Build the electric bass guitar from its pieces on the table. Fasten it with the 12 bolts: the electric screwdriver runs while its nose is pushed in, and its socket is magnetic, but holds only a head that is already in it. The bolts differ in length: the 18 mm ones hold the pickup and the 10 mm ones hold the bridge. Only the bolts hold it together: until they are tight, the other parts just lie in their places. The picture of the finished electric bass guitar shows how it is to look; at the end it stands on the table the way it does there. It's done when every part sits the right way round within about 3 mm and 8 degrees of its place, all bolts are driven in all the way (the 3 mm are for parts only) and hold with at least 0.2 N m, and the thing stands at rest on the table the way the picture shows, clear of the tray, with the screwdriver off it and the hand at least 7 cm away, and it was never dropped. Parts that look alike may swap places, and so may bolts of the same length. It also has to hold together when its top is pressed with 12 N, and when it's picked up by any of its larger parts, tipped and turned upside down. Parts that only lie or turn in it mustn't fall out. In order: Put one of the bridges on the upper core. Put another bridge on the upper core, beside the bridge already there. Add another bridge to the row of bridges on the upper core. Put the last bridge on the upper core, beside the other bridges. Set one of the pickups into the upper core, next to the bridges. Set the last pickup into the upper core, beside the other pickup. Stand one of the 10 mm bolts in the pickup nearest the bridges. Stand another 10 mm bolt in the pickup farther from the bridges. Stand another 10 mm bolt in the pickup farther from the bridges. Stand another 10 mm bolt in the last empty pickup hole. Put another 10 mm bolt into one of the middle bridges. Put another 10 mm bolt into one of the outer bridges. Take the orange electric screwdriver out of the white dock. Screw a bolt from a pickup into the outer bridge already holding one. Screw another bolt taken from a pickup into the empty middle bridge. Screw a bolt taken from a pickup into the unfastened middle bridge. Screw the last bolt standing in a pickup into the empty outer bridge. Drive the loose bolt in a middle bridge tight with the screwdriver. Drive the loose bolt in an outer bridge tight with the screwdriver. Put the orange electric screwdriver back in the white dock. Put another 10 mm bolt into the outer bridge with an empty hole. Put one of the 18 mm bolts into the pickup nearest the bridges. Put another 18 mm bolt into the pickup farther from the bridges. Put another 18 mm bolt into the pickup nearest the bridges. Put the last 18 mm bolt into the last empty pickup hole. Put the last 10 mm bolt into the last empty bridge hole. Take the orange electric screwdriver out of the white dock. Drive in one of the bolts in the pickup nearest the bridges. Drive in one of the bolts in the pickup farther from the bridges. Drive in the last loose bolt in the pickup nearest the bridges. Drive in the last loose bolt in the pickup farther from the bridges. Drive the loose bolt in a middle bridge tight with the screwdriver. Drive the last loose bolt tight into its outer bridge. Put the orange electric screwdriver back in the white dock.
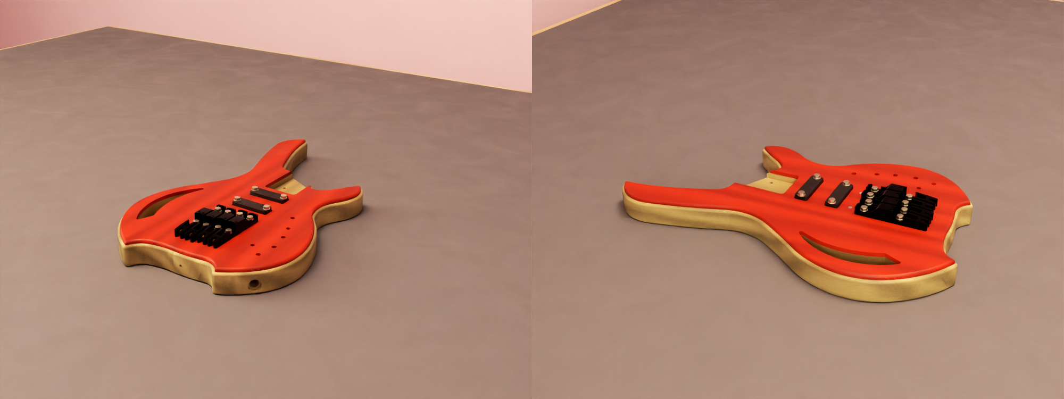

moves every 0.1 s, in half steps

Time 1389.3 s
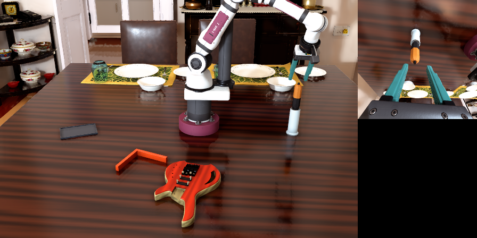C525 R609620593499592539400496506046

R510508511505498493500
R507502505501498496500
hold
R502500500500500498500
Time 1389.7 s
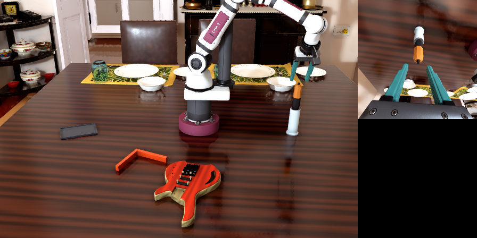C525 R611621595501591541400499505046

R500500500
hold
hold
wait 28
R500504500
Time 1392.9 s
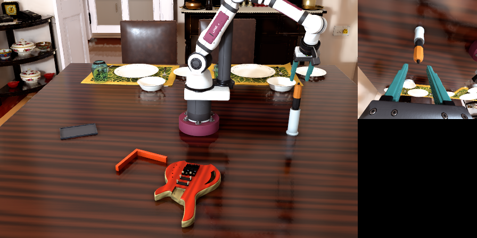C525 R611621595502591541400500505046

R500514500
R500526500500498500500
R498538498
R498552498500498500500
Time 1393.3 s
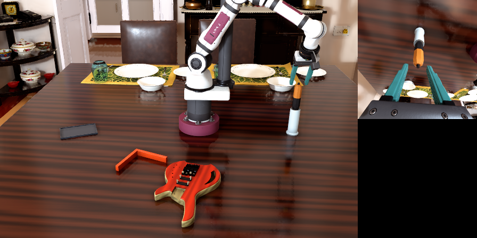C525 R611626595501591541400499504046

R500564498500498500500
R500568500
R500562500
R500552500
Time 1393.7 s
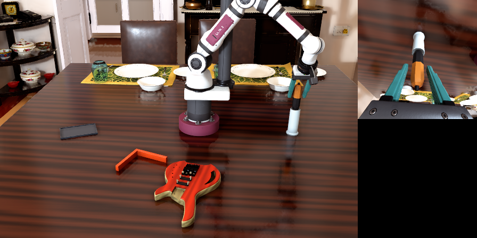C525 R611638595500591542400499503046

R498544500
R498534500
R500524500
R502514500500500500471
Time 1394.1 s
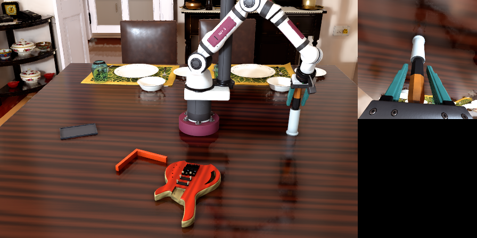C525 R611647595501591542400499503046

R500506500
hold
hold
hold
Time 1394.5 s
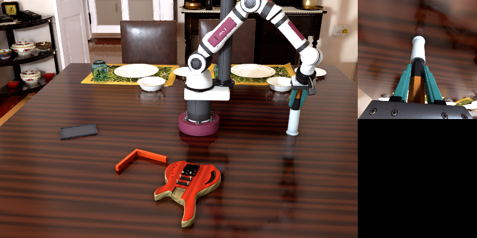C525 R611648595501591542400499503027

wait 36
R500496500
R500484500
R500468500
R500450500
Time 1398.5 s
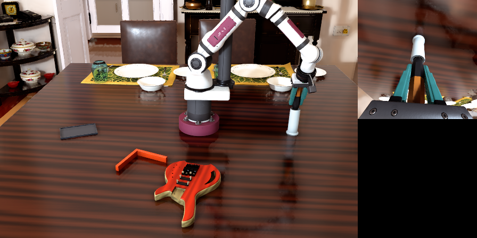C525 R610645595501591541400499503027

R500430500
R500412498
R493406493500502500500
R483412480500508502500
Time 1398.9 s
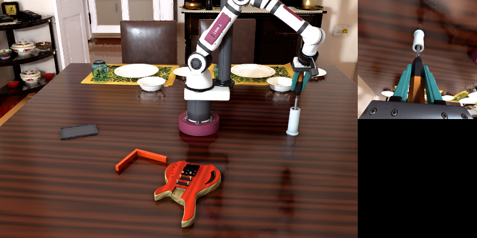C525 R610630594501591541400500503027

R464430461502516502500
R441458440501524504500
R429480429501530506500
R425490424501532504500
